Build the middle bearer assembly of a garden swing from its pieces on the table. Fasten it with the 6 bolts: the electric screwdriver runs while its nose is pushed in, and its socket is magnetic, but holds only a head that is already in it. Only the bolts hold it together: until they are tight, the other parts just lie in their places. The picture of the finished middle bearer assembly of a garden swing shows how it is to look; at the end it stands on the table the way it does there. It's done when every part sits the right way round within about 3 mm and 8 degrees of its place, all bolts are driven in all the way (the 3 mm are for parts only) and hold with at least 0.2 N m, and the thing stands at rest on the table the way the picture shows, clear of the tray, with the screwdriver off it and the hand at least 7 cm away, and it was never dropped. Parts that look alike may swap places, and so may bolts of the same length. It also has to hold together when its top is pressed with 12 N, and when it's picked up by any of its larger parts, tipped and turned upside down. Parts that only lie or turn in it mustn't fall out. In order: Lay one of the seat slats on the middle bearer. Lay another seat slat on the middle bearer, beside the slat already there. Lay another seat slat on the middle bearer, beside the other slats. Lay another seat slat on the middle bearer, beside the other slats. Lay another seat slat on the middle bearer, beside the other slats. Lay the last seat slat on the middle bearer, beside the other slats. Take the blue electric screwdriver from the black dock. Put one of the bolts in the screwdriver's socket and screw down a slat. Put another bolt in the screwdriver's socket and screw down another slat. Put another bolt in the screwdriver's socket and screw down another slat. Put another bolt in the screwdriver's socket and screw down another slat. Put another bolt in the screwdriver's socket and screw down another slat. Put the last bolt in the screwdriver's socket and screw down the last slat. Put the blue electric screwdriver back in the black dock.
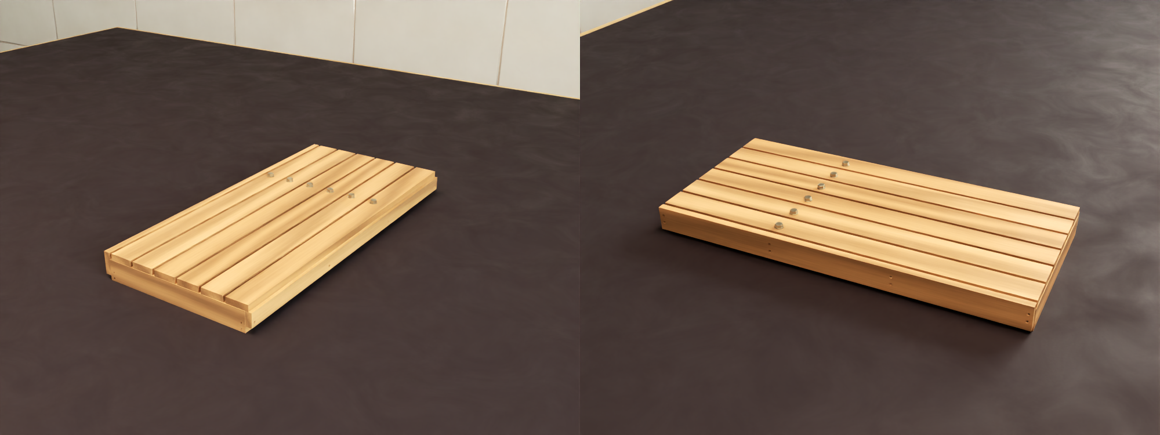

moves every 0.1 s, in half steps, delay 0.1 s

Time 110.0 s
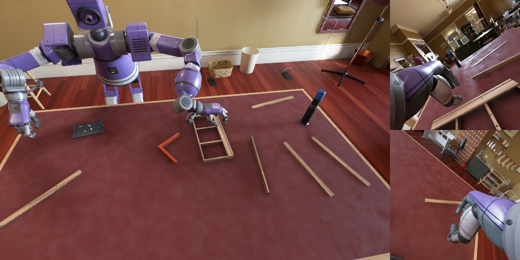C547 R337655389499600500524500403016t517525607i517569608m506544574r490540566e270627453 L531670425543590509413544480026t515474625i524432626m506433625r490459566e495610484

L496494502
hold
L500500500
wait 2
L500498500
L504494504
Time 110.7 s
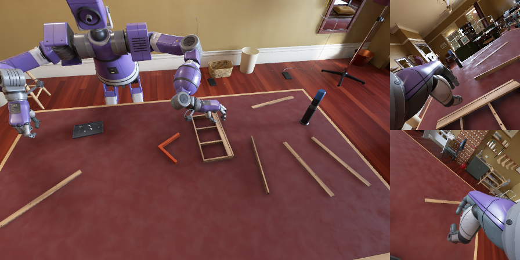C547 R337655389499600500523500403016t517525607i517569608m506544574r490540566e270627453 L530668426543590510413544480026t515474625i524432626m506433625r490459566e496608485

L509488507
L515484511502500500500
L519478517504500500500e505484516
L522470520504500500500
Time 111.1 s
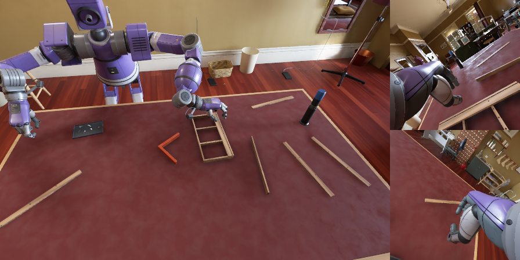C547 R337655389499600500523500403016t517525607i517569608m506544574r490540566e270627453 L532665427543590510413544480026t515474625i524432626m506433625r490459566e497607487

L524468526504500500500e508476525
Re500506498 L526466532504500502500
L529464536504500504500e509474537
L531464542506500506500
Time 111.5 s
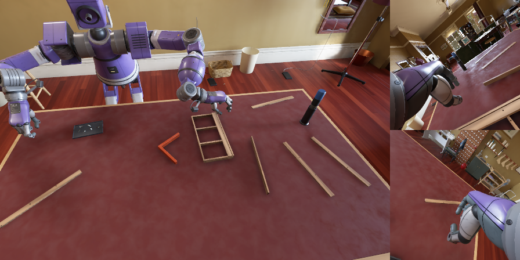C547 R337655389500600500523500403016t517525607i517569608m506544574r490540566e270626453 L537658433543589513412545482026t515474625i524432626m506433625r490459566e499603493

L527464544506500506500e507472544
L528474552507500508500e508478550
L524474554507500510500e508484556
L520482555507502514500e508492558
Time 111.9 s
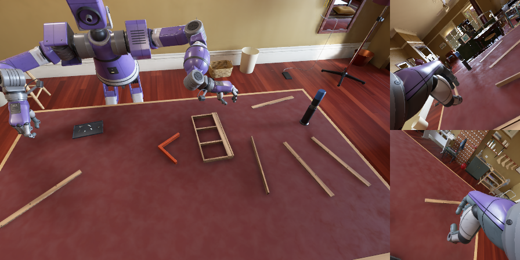C547 R337655389499600500523501403016t517525607i517569608m506544574r490540566e270626453 L543651443539591517410541484026t515474625i524432626m506433625r490459566e501597504

L514490553505504516500e506498560
L508500552505506518500e506504558
L502508548505508520500e506512558
L493516539504512522500e504518554
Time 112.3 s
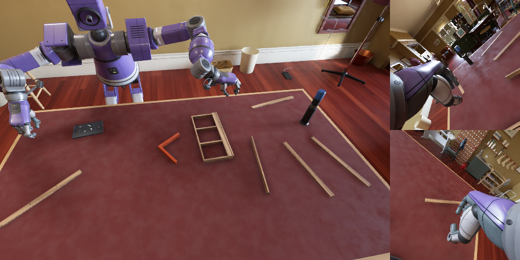C547 R337655389499600500524501403016t517525607i517569608m506544574r490540566e270627453 L546649455528594520406531489026t515474625i524432626m506433625r490459566e502597517

L484524529502514522500e504526548
L475528520502518524500e503534544
L466532507500522524500e503538536
L458534495498526524500e504544528
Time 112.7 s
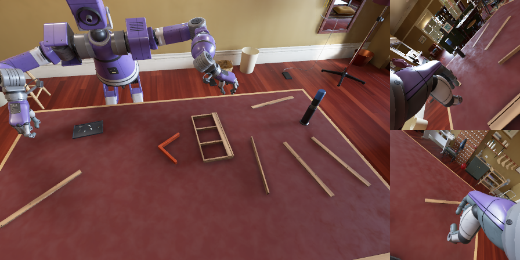C547 R337655389499600500523500403016t517525607i517569608m506544574r490540566e270627452 L542654462514597519401514500026t515474625i524432626m506433625r490459566e503603528

Re500498500 L451530484498530524500
L444530472498534522500e501544508
Re502506498 L437528461496536520500e500522500
L432516453493538519500e501532492
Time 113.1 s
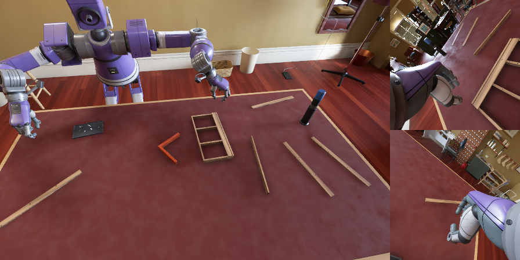C547 R337656389499600501524501403016t517525607i517569608m506544574r490540566e270626453 L530662458500599516403496523026t515474625i524432626m506433625r490459566e504615532

Re502506498 L426514447493542519500e501548482
L423498442493542513500e500538474
Re500492504 L413496432491546511500e499536464
L415496440491544509500e499532464
